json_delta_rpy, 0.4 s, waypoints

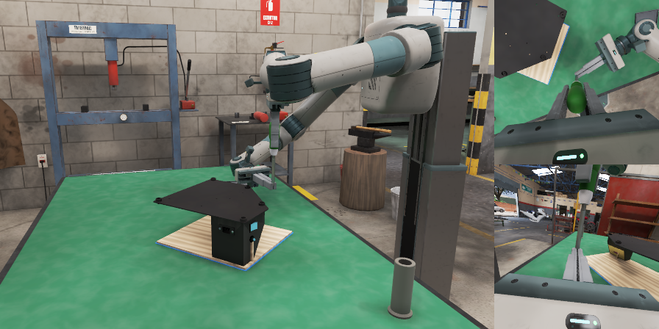R 466 72 100, -43 90 -3, 90 43 0, 2. L 462 81 251, 1 -1 -100, 0 -100 1, 36. Base. Camera 579 1355 486, -2 -97 -24, -100 2 0

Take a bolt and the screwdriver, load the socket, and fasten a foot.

{"right": {"position": {"x": -0.4, "y": 0.5, "z": 1.8}, "rotation": {"roll": 1.1, "pitch": 0.6, "yaw": -0.3}, "grip": 0.00}, "left": {"position": {"x": 0.4, "y": 0.5, "z": 3.5}, "rotation": {"roll": 0.0, "pitch": 0.1, "yaw": 0.0}, "grip": 0.21}, "base": {"forward": 0.0, "left": 0.1, "turn_left": 0.0}}
